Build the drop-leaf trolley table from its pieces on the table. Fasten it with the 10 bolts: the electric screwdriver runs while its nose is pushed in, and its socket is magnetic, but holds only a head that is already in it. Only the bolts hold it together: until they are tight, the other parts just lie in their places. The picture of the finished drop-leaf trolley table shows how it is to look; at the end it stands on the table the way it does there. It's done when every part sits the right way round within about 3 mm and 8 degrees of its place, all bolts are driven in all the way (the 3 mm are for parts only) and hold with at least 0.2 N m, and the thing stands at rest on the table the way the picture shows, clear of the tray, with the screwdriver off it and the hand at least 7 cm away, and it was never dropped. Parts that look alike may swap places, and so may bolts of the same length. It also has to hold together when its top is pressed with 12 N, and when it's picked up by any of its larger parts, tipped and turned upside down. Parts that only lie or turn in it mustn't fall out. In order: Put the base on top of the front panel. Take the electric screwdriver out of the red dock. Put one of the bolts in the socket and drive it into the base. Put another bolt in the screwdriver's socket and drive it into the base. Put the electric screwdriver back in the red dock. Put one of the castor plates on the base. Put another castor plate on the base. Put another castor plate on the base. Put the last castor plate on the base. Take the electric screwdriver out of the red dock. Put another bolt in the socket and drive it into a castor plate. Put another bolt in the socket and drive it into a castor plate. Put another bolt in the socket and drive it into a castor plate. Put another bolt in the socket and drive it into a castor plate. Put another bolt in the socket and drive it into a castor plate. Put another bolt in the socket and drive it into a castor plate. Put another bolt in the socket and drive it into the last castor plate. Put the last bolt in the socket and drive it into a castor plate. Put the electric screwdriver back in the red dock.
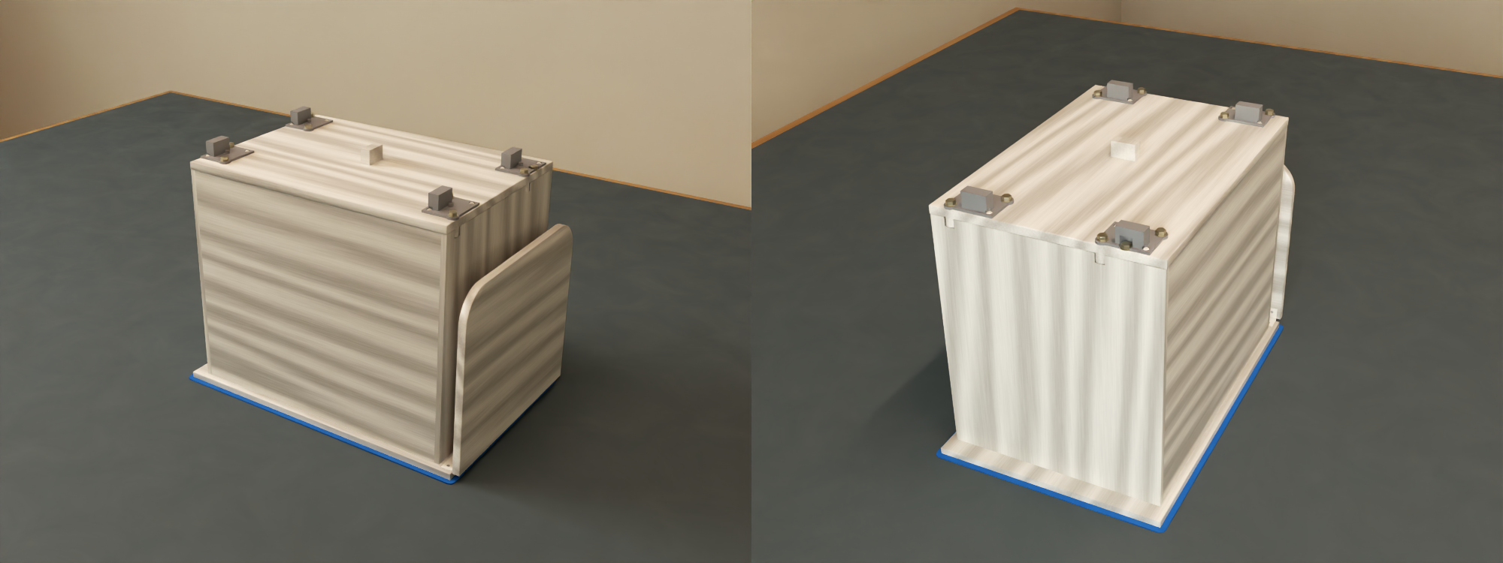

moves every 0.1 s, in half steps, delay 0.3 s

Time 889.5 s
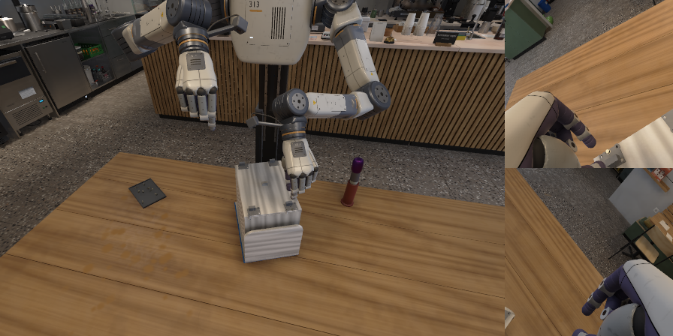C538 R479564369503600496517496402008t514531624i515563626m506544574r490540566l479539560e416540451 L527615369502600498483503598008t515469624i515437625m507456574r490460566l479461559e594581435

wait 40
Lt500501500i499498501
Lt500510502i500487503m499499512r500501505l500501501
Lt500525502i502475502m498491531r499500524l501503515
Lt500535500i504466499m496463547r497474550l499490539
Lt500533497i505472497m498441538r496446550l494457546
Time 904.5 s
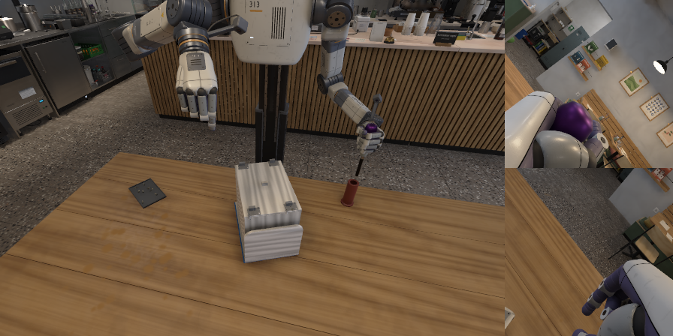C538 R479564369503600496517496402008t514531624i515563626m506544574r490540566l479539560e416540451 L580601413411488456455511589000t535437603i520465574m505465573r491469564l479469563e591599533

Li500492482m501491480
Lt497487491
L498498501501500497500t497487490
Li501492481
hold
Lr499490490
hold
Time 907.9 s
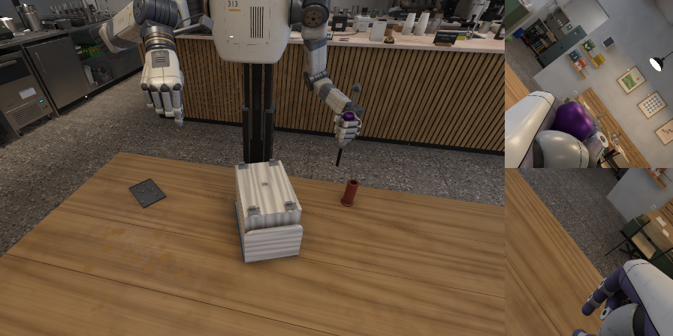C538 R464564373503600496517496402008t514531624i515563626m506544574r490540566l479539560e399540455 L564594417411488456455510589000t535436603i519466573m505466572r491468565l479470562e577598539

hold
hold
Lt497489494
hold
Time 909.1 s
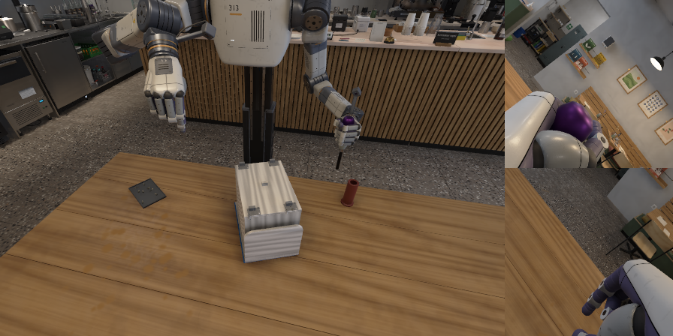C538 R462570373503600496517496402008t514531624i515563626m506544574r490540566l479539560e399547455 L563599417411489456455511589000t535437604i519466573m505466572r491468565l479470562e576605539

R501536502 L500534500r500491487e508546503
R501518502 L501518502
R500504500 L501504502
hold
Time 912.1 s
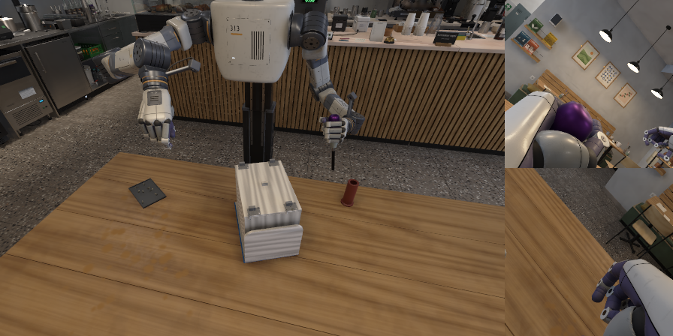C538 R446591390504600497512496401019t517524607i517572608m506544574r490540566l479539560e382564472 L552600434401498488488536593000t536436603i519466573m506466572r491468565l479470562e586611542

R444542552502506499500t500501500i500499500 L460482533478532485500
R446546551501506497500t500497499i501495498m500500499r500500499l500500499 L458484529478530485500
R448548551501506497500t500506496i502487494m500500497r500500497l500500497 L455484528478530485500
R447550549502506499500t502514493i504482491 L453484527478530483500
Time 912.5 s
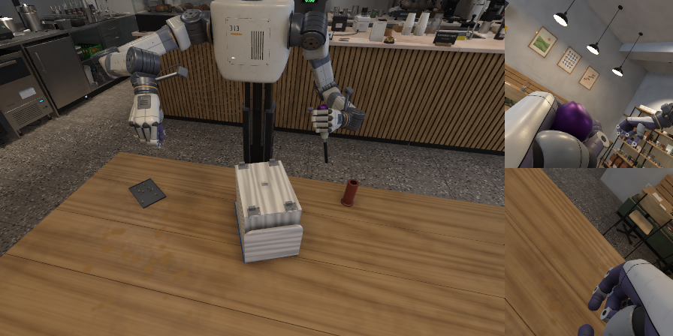C538 R434598400505600497508497400008t518531606i518563608m506544574r490540566l479539560e374566486 L544596442401507510512549586000t536436603i519466573m506466572r491468565l479470562e591610538

R451552547502506499500i502488493m500500497r500500497l501500497 L450486526480530483500l500491485
R452556546502506499500t500497503i498510505m500500502r500500502l500500502 L450488521478532483500e534504446
R453560544500506500500t499494503r500500502l500500502 L449492518478532485500
R455562541500506500500t499493504i498510505m500500504 L449496513478530485500
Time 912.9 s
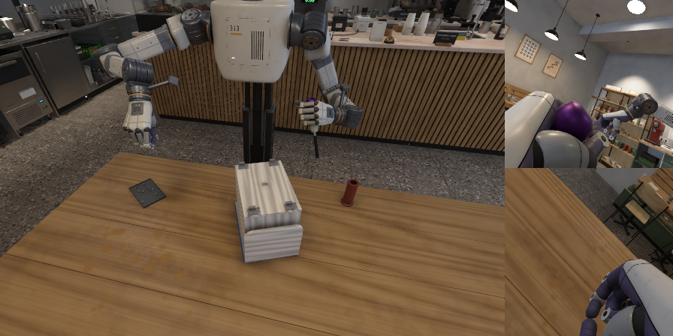C538 R424608410506600498504497400000t519538602i520551602m506544571r490540563l479539557e368566501 L534594448406520528534559573000t536436603i519466573m506466572r491468565l479470562e596611531

R456564540501508497500i499504502m500500502r500500502l500500501 L446498510478530485500i501492481r499491488
R460566539501508497500 L445502508478530483500
R463568535502508499500 L444508506478530483500
R464574533502506499500 L444512506478530483500m501490482
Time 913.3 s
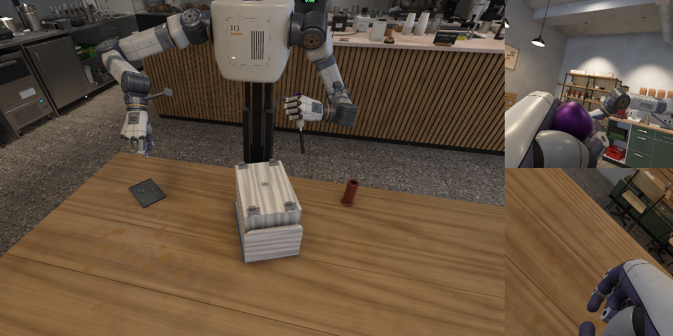C538 R415621418506600498499498400005t518533606i518562608m506544574r490540565l479539559e365565513 L524593452417534544554564555000t536436603i519466573m506466572r491468565l479470562e601613518

R467576529501508497500 L444514506478530485500
R471580528501508497500 L444514506478528483500
R477580523500508500500e503514507 L443516505478528483500
R482582519500508500500 L443518505478530485500
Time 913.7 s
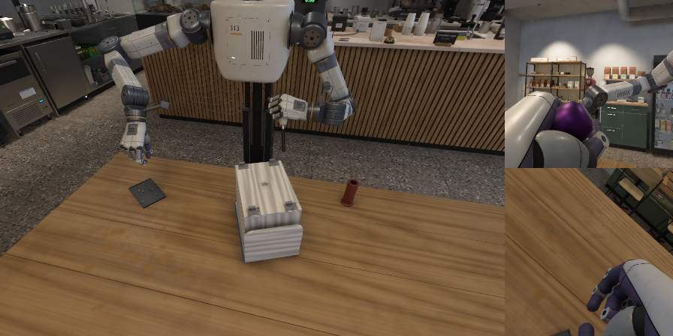C538 R408635425508600499494499400006t518532606i518562608m506544574r490540566l479539559e364565520 L514596454431549554570564532000t536436603i519466573m505466572r491469564l479470562e601615500

R486580513502508499500 L442520503478530485500
R489576509502506499500 L440524502477530486500l500491486
R492568506499506498500 L438528503477530486500
R493560505 L437532501477530486500
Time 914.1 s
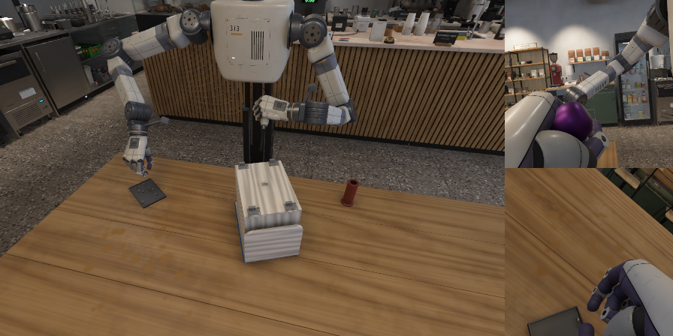C538 R404651429508600499489500401006t518532606i518562608m506544574r490540566l479539559e366569521 L503601455449563559581559507000t536436603i519466573m505466571r491469564l479470562e595617483

R496550502500504500500 L438536498477528486500
R498540501 L439540495477528486500
R500528500 L443540494478528485500r499490490
R501514502 L451536493481524486500
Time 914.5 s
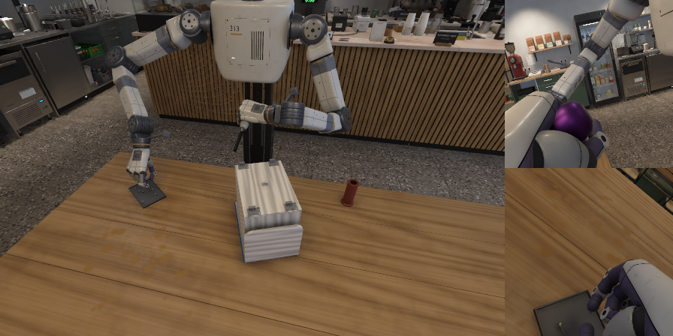C538 R402664430509600499486500401006t518532606i518562608m506544574r490540566l479539559e368576520 L491608455468576557585550481000t536436603i519466573m505466571r491469564l479470562e583617468

L460530493483520490500
L472522495487514495500
L483514496492508497500m502489483r499490491
R500500500 L493506499495504498500
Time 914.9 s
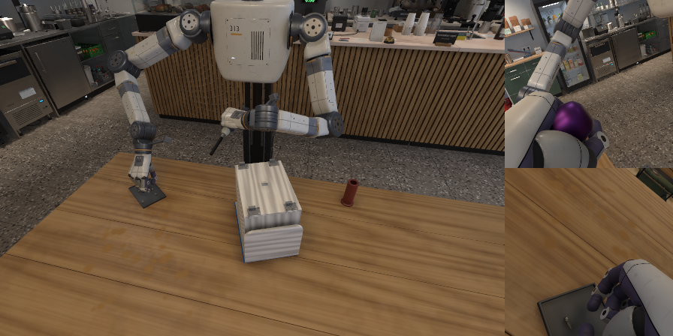C538 R402668430509600499485500401006t518532606i518562608m506544574r490540566l479539559e369578519 L481616454485585551583538460000t536436603i519466573m505466571r491469564l479470562e570615457

hold
L500498500
Lr499489491
L500498500498500501500i502492482
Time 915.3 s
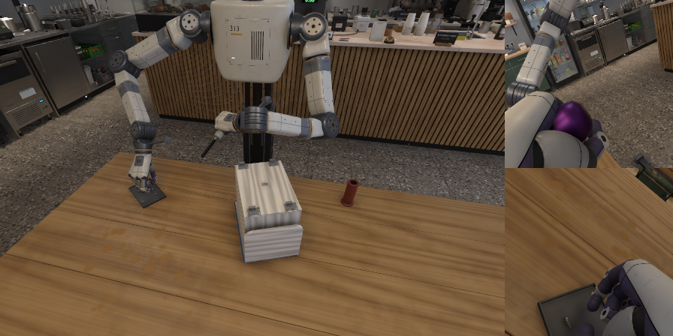C538 R402668430509600499485500401006t518532606i518562608m506544574r490540566l479539559e369578519 L479618453489587549582535455000t536436603i519466573m506466571r491469564l479470562e567615455

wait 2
L500498500498500501500
hold
R502504499 Lt497490494
R504516498
R506528498
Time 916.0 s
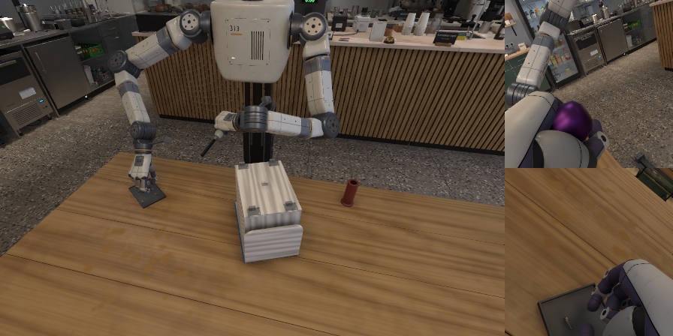C538 R402668430509600499485500401006t518532606i518562608m506544574r490540566l479539559e369578519 L479618453489587548582536455000t536436603i520466573m506466571r491469564l479470562e567615455

R504534498
R504534498
R500528500
R502520499 Ll499491487
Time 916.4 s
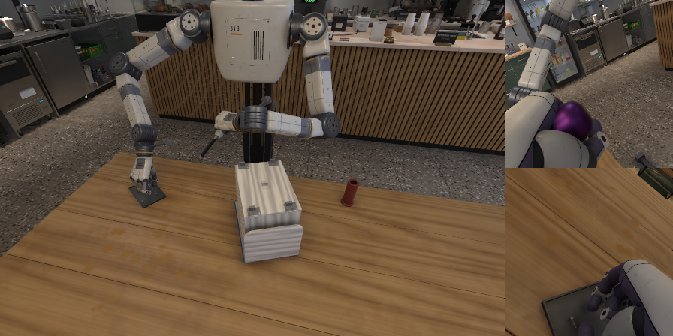C538 R403672429509600499485500401006t518532606i518562608m506544574r490540566l479539559e371581518 L479618453489587548582536455000t536436603i520466573m506466571r491469564l479470562e567615455

R500510500
hold
hold
Lt498490494
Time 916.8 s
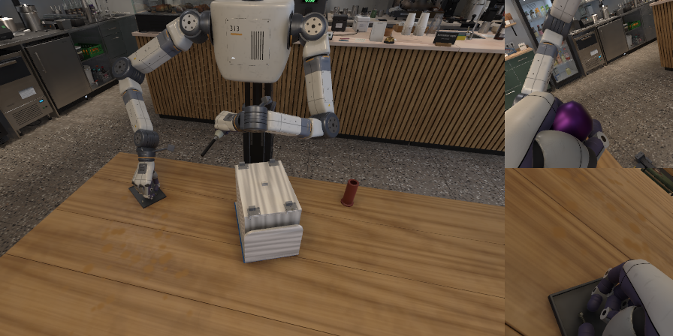C538 R403677429509600499485500401006t518532606i518562608m506544574r490540566l479539559e372584517 L479618453489587548582536455000t536436603i520466573m506466572r491469564l479470562e568615455

Lm501489484l500491486
R501504502
R501510502
R500512500 Li501492481
R500510500
R500510500
R501508502502500499500
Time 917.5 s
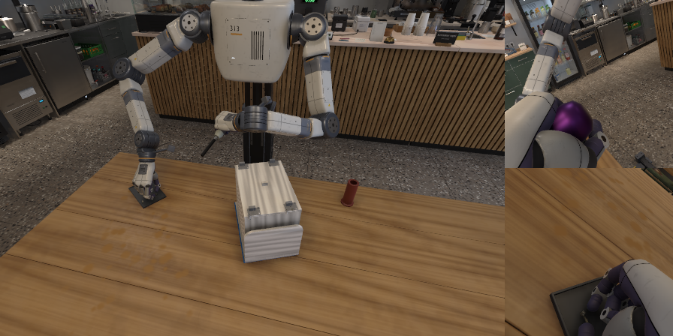C538 R403678429509600499485500401006t518532606i518562608m506544574r490540566l479539559e373585517 L479618453489587548582536455000t536436603i520466573m505466572r491469564l479469562e568615455

R501506502i499501501 L499500498
R501504502
Rt500500501
Rt500501501i500500501
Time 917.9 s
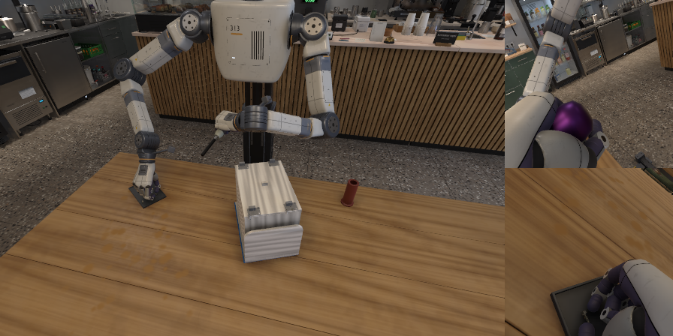C538 R403678429509600499485500401005t518532606i518561607m506544574r490540566l479539559e373585517 L479618453489587548582536455000t536436603i519466573m505466572r491469564l479469562e568615455

Rt500502500i500499500m500500499r500501499 Lt498490493
Rt501504499i501496499m500500497r500500498l500500498
Rt501506497i501494497r500500497
Ri501495498m500500497r500500497l501500497
R501504502t500504498m500500497r500500497 Lr499489491
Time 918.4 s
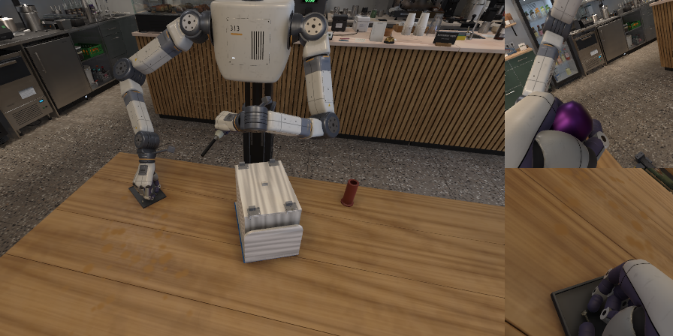C538 R403678429509600499485500401003t518534606i518560607m506544573r490540566l479539559e373585517 L479618453489587548582536455000t536436603i519466573m505466572r491469564l479469562e568615455

Rt500502500m500500497r500500497l501501498
R500502500i500499501m500500497r500500497l500500498
R500504500t500502500i500498500m500500497r500500497l500500498
Rm500500497r500500497l500500498 Lm502489483
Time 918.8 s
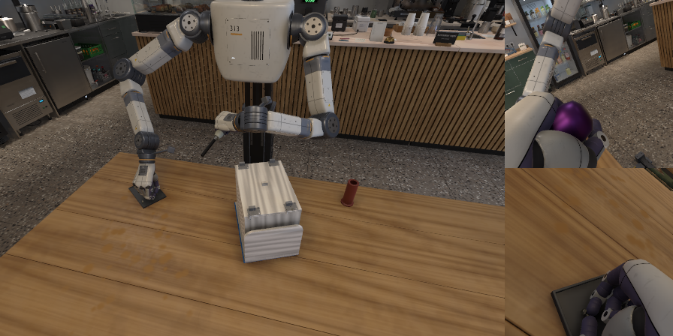C538 R403679429509600499485501401000t518540603i519555605m507544569r490540562l480540556e373585517 L479618453489587548582536455000t536436602i519466573m505466572r491469565l479469562e568615455

Ri500499501m500500497l500500498 Lr499490490
Rt500501501m500500497r500501498l500501498
Rt500500501i500500502m500501498
R501506502t500502500i500499501r499502499
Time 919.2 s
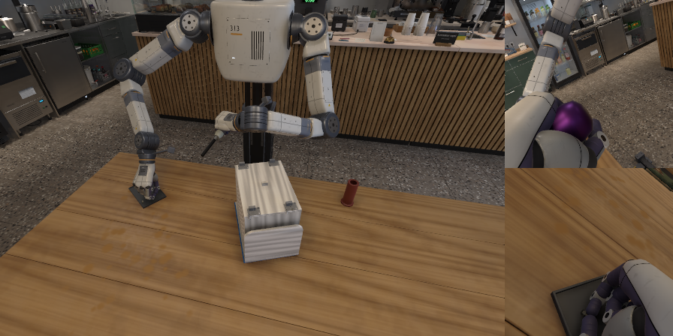C538 R403679429509600499485501401000t518540604i519554605m507544566r491540559l479540553e373585517 L479618453489587548582536455000t536436602i519466573m506466572r491468566l479470562e568615455

R501506502t500501500i500500501m500501501l500501500 Lr499491489
Rt500502500i500499501m500500502r499501501l500500501 Lt497490494
R501504502 Li502492482
Rm500499502r500500502l500499502
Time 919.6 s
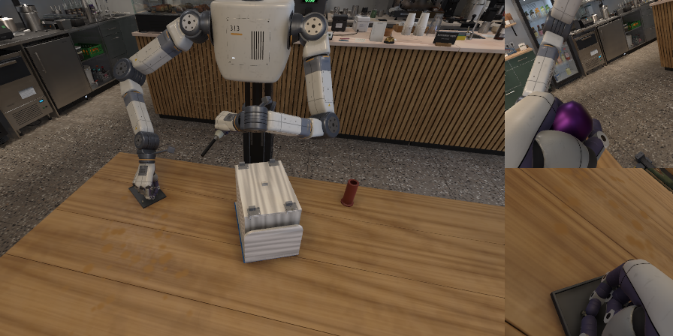C538 R403678429509600499485500401000t518540605i519554606m507545564r490542557l479541552e373585517 L479618453489587548582536455000t536436602i519466573m506466572r491468565l479470562e568615455

Ri500498500
Rt500502499 Lm501489483
Rm500500501 Lr499491489
hold
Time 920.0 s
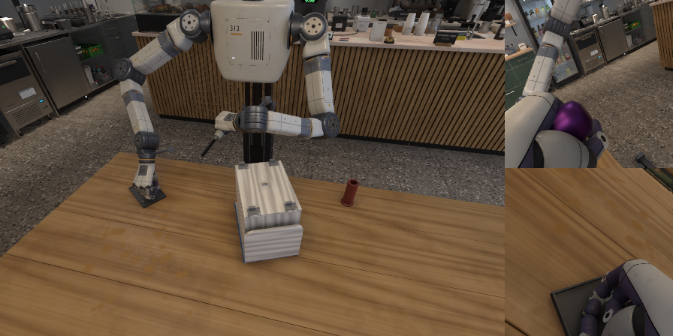C538 R403678429509600499485500401000t518540605i519554606m507544566r490542559l478540554e373585517 L479618453489587548582536455000t536436603i520466573m506466572r491468565l479470562e568615455

hold
Lt498490494
hold
R501502502m500500501r500500501l501500501 Lr499490490
R501498502m500500502
R501492502r500499502
R500486500l500500501
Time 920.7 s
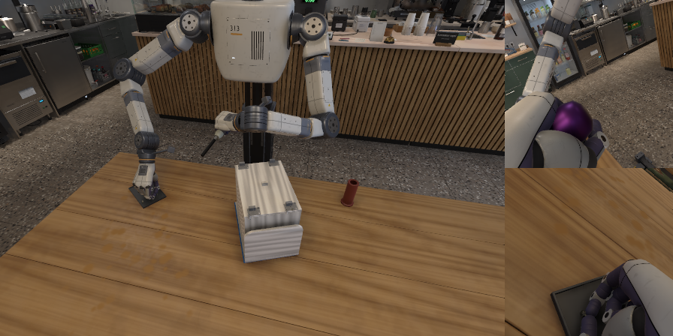C538 R403678429509600499485500401000t518540605i519554606m507544567r490542559l478540554e373585517 L479618453489587548582536455000t536436603i520466573m505466572r491469564l479470562e568615455

R500484500t500503499i500497499
R498486501t500504499
R498490501t500504498i501496498r500500499
Rt500505497i501495497m500500499r500501499l500500499 Li501492482
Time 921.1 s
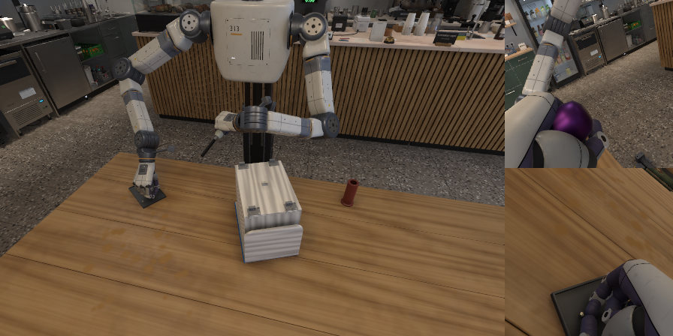C538 R403677429509600499485501401000t518540605i519554607m507544569r490541561l479540555e372584518 L479618453489587548582536455000t536436603i520466573m505466572r491469564l479470562e568615455

Rt500506497i501494497r500501498 Lr499490491
Rt501506497i501493496m500500498 Ll499492486
Rt501507497l501500499
Rt501508496r500500499
